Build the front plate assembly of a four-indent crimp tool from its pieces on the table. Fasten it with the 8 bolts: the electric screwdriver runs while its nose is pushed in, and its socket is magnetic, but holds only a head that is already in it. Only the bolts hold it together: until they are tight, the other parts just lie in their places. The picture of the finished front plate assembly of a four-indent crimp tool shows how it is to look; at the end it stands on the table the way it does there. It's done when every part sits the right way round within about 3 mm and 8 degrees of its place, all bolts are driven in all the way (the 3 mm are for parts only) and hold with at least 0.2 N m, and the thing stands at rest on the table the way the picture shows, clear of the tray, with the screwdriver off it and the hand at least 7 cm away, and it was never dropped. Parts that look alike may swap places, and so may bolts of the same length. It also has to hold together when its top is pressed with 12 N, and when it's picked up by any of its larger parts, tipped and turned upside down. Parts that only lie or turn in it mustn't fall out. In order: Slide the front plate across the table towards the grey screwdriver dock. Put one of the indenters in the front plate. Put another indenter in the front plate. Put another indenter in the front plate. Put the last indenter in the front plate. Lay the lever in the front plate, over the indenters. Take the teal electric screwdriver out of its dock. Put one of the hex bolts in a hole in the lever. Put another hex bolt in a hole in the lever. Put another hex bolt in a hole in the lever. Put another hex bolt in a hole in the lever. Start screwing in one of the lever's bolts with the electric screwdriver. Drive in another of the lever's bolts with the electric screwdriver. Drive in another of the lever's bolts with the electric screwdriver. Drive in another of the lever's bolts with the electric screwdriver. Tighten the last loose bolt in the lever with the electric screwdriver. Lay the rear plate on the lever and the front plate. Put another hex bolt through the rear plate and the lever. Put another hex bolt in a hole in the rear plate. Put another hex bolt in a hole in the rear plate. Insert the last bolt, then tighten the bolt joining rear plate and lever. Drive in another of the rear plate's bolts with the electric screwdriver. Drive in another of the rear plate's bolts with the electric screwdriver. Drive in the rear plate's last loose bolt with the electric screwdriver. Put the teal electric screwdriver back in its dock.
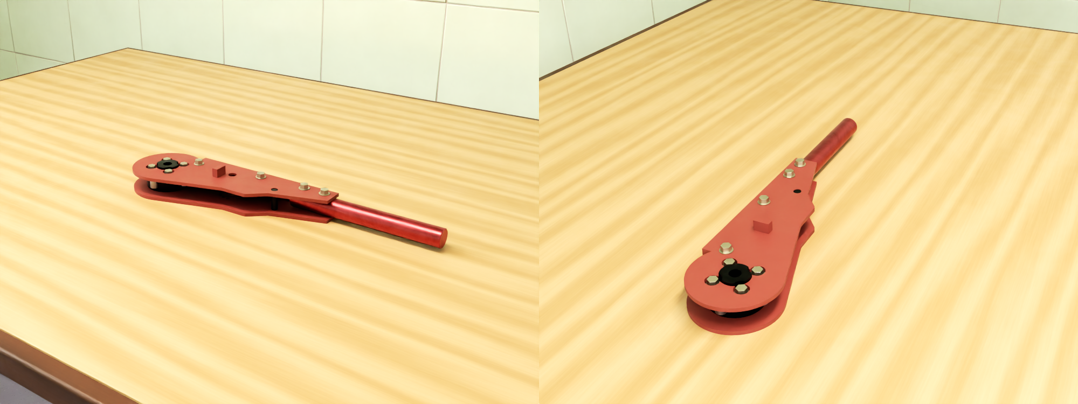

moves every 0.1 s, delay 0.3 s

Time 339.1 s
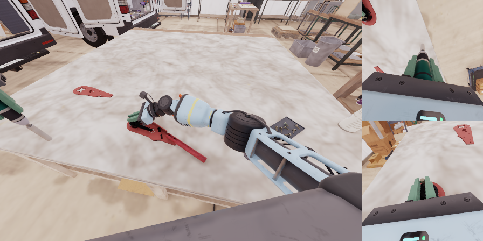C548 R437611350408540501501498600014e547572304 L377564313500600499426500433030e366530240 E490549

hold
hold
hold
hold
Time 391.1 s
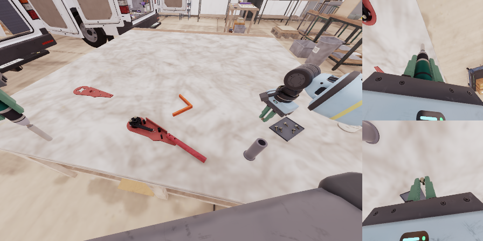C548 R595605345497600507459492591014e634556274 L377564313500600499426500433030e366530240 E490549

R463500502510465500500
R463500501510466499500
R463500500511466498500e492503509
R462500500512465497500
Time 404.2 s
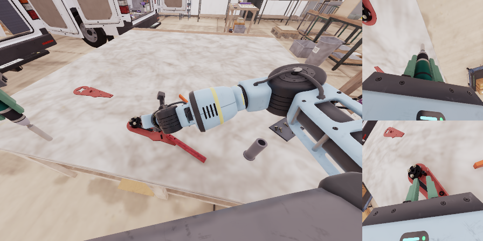C548 R466603343447564555583527548020e569542312 L377564313500600499426500433030e366530240 E490549

R550502500490505500500
R549502499490505499500e538487486
R550501499489505499500
R550501500489506499500
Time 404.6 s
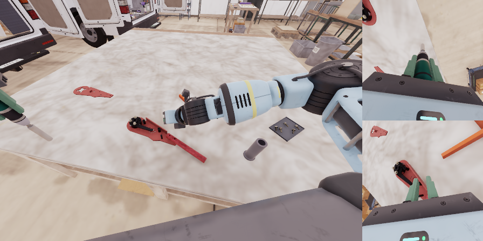C548 R488604342450572548586535537020e588539309 L377564313500600499426500433030e366530240 E490549

R550503501489506499500
R549502502490506499500
R549502500490506499500
R550501499490506498500
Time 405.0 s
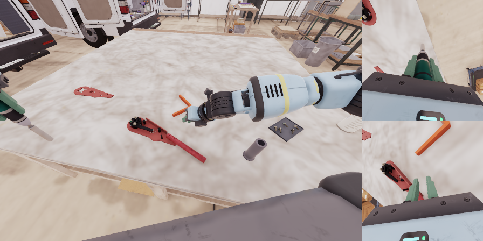C548 R510605342454579540589539524020e605535302 L377565313500600499426500433030e366530240 E490549

R550500499490506498500
R551500499490506498500e525498476
R551500498490506498500 Le500501500
R550500499491507497500e520502478
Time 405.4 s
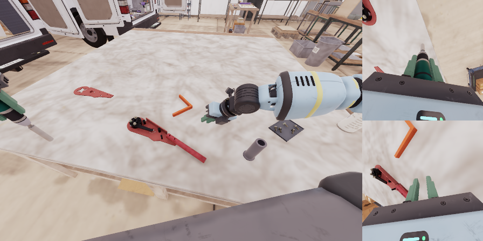C548 R534606342459586531591540508020e622533289 L377565313500600499426500433030e366530240 E490549

R550502498490507497500
R548496500491507497500
R550501499490507497500
R550500500491507497500
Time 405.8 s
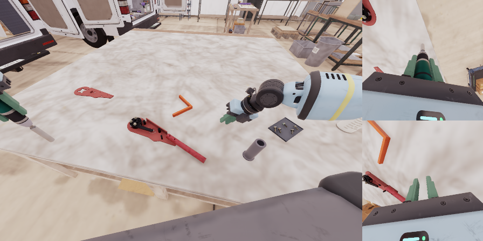C548 R553607342464591522592538495020e630535282 L377567313500600499426499433030e366531240 E490549

R550502500491507496500
R550502500492507496500
R549502500492507496500
R550502499491507496500
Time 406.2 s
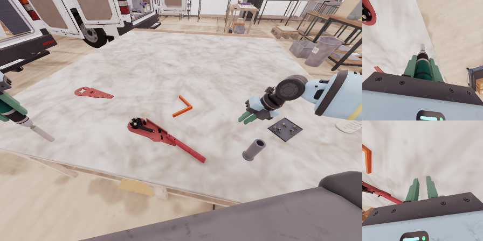C548 R578607342470595512592532479020e637537273 L377567314500600499426500433030e366531240 E490549

R551501500491507495500
R551500500492507495500
R551501498492507495500
R552501498492508495500
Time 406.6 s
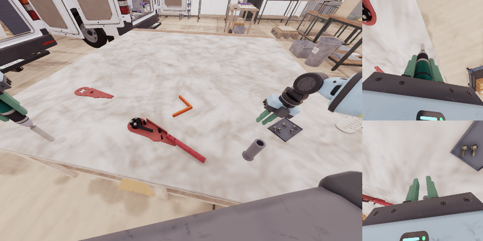C548 R596608342475597504591525467020e638538270 L377567314500600499426500433030e366531240 E490549

R551500499493508495500
R549500500493507494500
R547503499493507494500
R537510500494505495500e492500514
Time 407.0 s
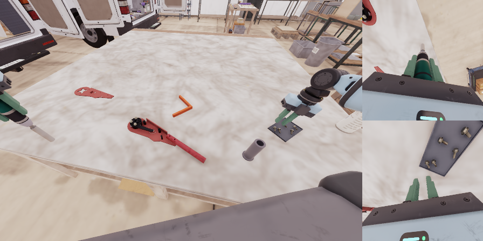C548 R619608341482598494588514455020e639539269 L377566314500600499426500433030e366531240 E490549

R523518501496503497500
R511520501499502498500
R504519500
R501513500500500499500
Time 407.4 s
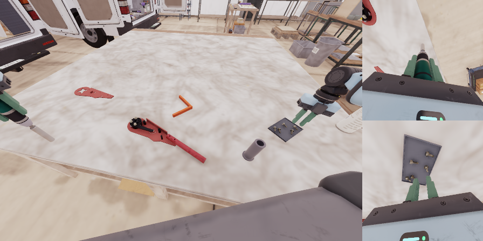C548 R639610340488598485584502445020e635539275 L377565313500600499426500433030e366531240 E490549

hold
hold
hold
R500500500
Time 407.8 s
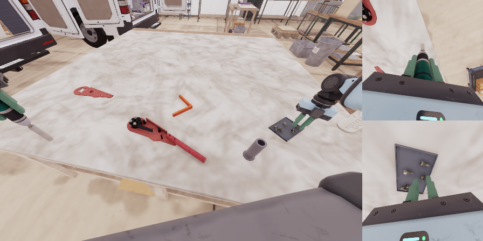C548 R641616340489598485583501444020e634541276 L377565313500600499426500433030e366531240 E490549

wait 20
R500503499500498500500
R499509498500495500500
R499513498500495500500
R499512499500497500500
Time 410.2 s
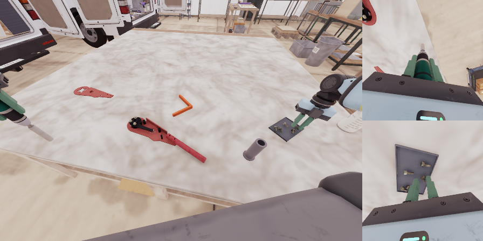C548 R641616341489598485583500444020e634541276 L377565313500600499426500433030e366531240 E490549

R500508500
hold
R500501500
hold
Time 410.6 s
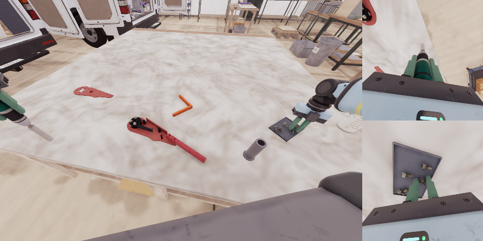C548 R641621340490598484586500449020e634542277 L377565313500600499426500433030e366531240 E490549

hold
hold
R500500500500500500481
hold
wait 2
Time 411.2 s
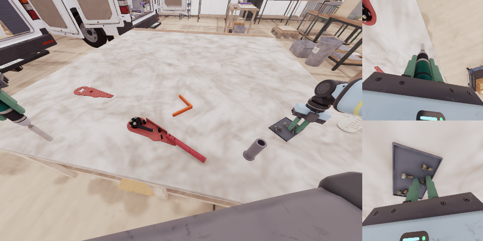C548 R641622340490598484586500449018e634543277 L377565313500600499426500433030e366531240 E490549

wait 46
R501497500
R501486500
R499475500
R492465501501499501500
R481464503502496503500
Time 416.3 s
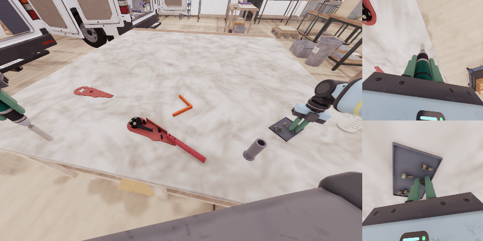C548 R641621340490598484586500449014e634543277 L377565313500600499426500433030e366531240 E490549

R466477503504492506500e504491493
R454492503505490509500 Le500500500
R449499504507489509500e503499495
R448501503507489509500
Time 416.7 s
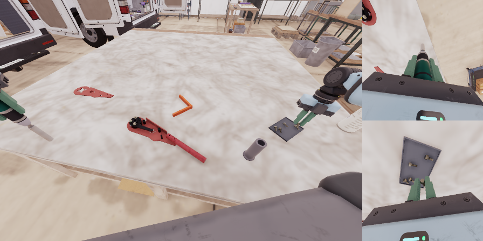C548 R637608341489598486587503451014e636539273 L377565313500600499426500433030e366531240 E490549

R447498504508489509500
R448501502508489508500
R449498503509490508500e499499502
R450498503509490508500
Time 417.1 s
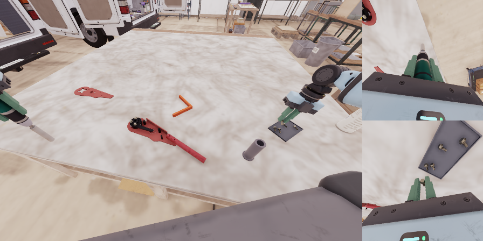C548 R616607343479597493593518467014e637539272 L377566314500600500426500433030e366531240 E490549

R450500503509490508500
R450502503509490507500
R449501503510489507500e494499510
R449500503510489507500
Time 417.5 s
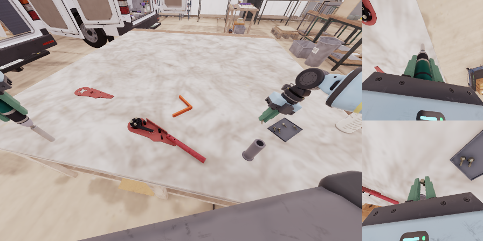C548 R593607344468595501594531485014e637540273 L377567314500600499426500433030e366532240 E490549

R450499502510490506500
R450498503511491506500
R449500503511491506500e488500515
R449499503512491506500
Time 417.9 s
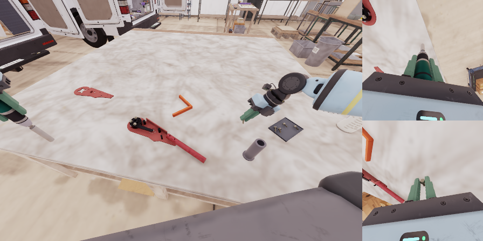C548 R572606345458591508591541505014e634539277 L377566313500600499426499433030e366531240 E490549

R449498502512491505500
R449498502512491505500e483501519
R449498503512491505500 Le500502500
R450498503512492505500
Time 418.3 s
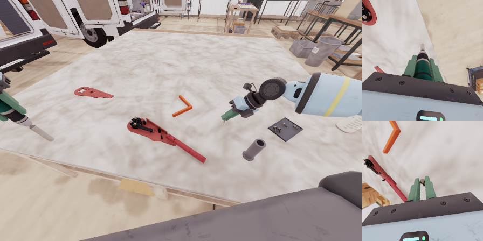C548 R549606347449585516585546525014e628540284 L377566313500600499426500433030e366531240 E490549

R450497504513492505500
R451502502513492504500
R452499503513493504500
R452498503513493503500
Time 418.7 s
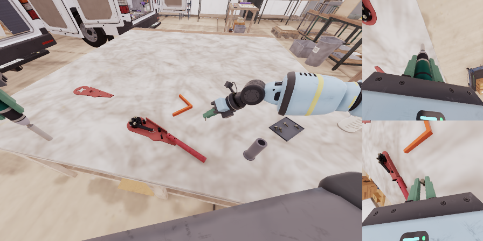C548 R524604348440576524576545546014e617539294 L377565313500600500426500433030e366531240 E490549

R451498502514493503500
R450498503514493503500
R452498504514494503500
R452497505514494503500
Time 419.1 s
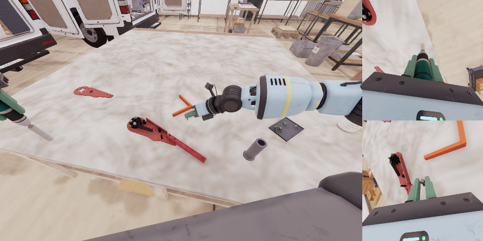C548 R506604349434569530569539561014e608541300 L377565313500600499426500433030e366531240 E490549

R451498505514495503500
R450499504514495502500
R451499503515495502500
R452498503515496502500
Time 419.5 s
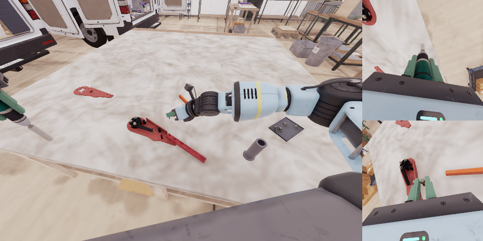C548 R482603351427558537559526576014e590551308 L377565313500600499426500433030e366531240 E490549

R453499503515497502500
R458501502513497501500
R469508501510498501500
R482515501506499501500
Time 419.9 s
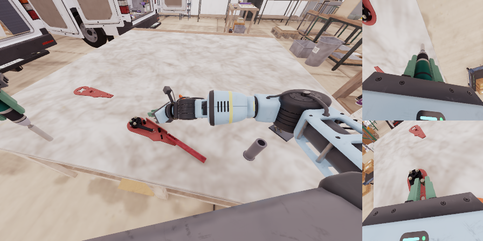C548 R463602352423548542554513584014e578558309 L377565313500600499426500433030e366531240 E490549

R493518501
R499515501501500500500
R501508500
hold
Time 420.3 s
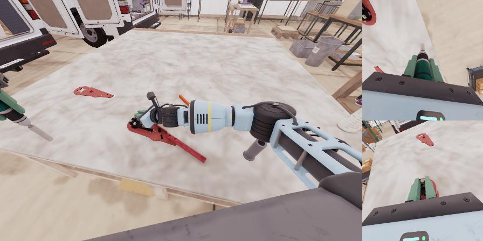C548 R448606352421540546550501586014e564569307 L377565313500600499426500433030e366531240 E490549

R501500500
hold
hold
R500500500
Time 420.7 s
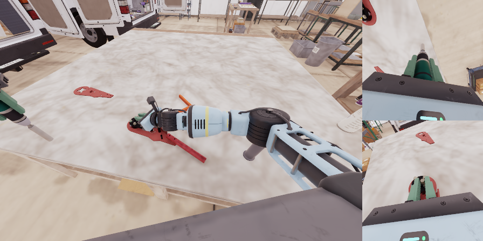C548 R448609352421540546550500586014e564571307 L377565313500600499426500433030e366531240 E490549

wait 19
R500501501
R501503501
R501504500
R501504501
R500503501
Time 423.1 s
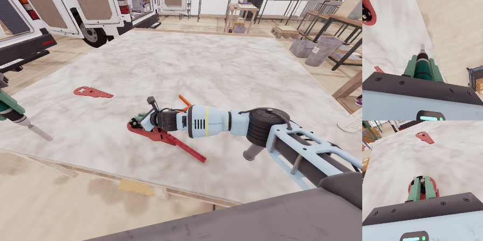C548 R448610352421540546550500586014e564571307 L377565313500600499426500433030e366531240 E490549

R500503500
R500502499
R500502499
R500502500
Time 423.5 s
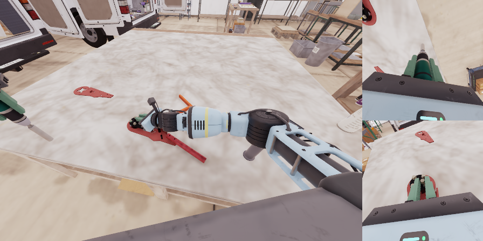C548 R448611353421540546550500586014e564572306 L377565313500600499426500433030e366531240 E490549

R499504500
R500505499
R500504499
R500502500
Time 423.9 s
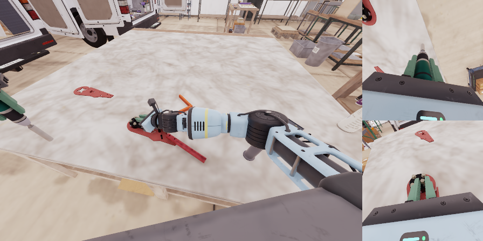C548 R448612353421540546550500586014e564572306 L377565313500600499426500433030e366531240 E490549

hold
hold
hold
hold
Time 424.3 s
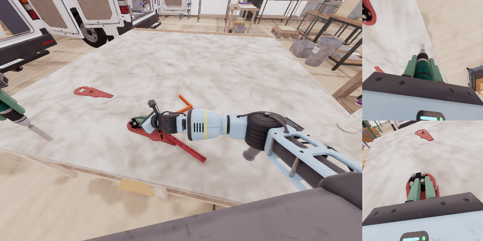C548 R448614352421540546550500586014e564574305 L377565313500600499426500433030e366531240 E490549

hold
R500500500500500500515
R500500500500500500506
hold
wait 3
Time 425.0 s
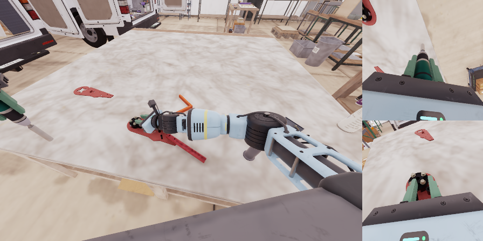C548 R448614353421540546550500586022e563574305 L377565313500600499426500433030e366531240 E490549

hold
hold
hold
hold
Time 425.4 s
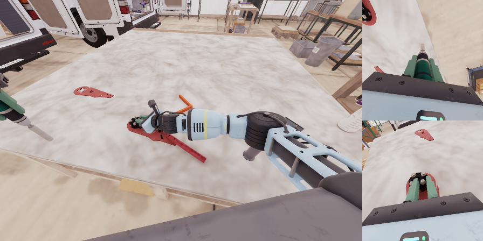C548 R448614353421540546550500586020e563574305 L377565313500600499426500433030e366531240 E490549

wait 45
R501499499 L502499501500501500500
R505493497 L510500504500506500500
R508486496498501500500 L520501509500511500500
R508481497491504498500 L530503515500517500500
R507480499483507497500 L537504519500522500500
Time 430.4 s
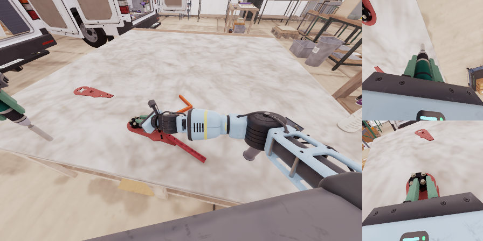C548 R449614352421540546550500586020e565573306 L378565313500600499425500434030e366531241 E490549

R516484506477510496500e503459511 L541504521500524500500
R529490511475512495500 L542503521500524500500
R540494514477512494500 L542503521500524500500e519496526
R545498515478512494500e520474502 L542504521501524500500
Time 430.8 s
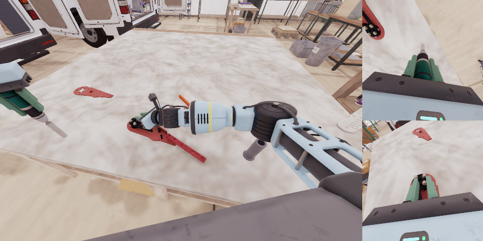C548 R451606351424548545555510583020e566564309 L389566319500600499412499453030e370531247 E490549

R546500516480513494500 L541504521501524500500e522498526
R546505514480514494500 L541507521500525500500
R546496518482515494500 L542502522501525500500
R549503516482516493500 L542508520499524500500
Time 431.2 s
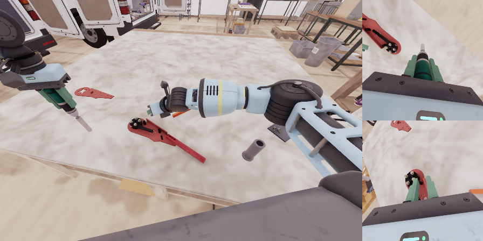C548 R467604358436567538570531564020e573550311 L407569329500600500401500488030e378532260 E490549

R548499517483516493500 L542505522500524500500
R549499516483517492504 L543505522500524500500e534499524
R549499515485517491500e507491500 L540505521501523500500
R549499514486517491500 L535504518501520500500
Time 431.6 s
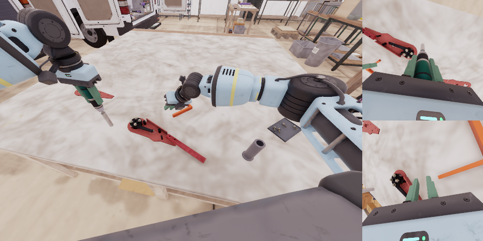C548 R487606364451582529585538536020e580547311 L425573338500600499403500525030e390532271 E490549

R547495517487518491500 L522504512501513500500
R547503516487519490500 L510512505500507500500
R547500517488519489500e491494502 L502507502
R548499516489519489500 L500502500
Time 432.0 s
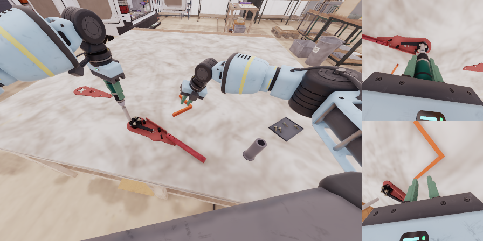C548 R508603371467592520594533505024e584542310 L443573347500600500417500556030e404530280 E490549

R546499515491518489503
R542500514492517489500
R532500511494513491496
R521500507497508494500
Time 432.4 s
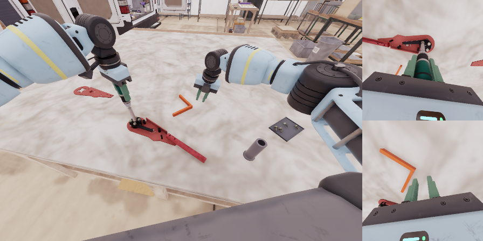C548 R529603378485599508595516473024e581540310 L445577348500600500421500561030e407532282 E490549

R511500503499504497500
hold
R500500500500500499500
hold
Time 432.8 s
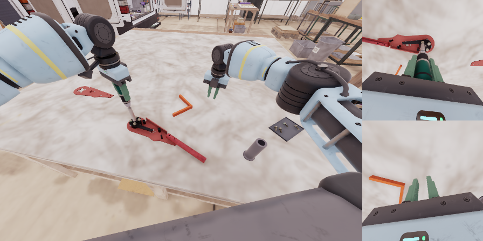C548 R543603382498600500589502454022e575541311 L445576348500600500421500561030e407532282 E490549

hold
hold
hold
hold
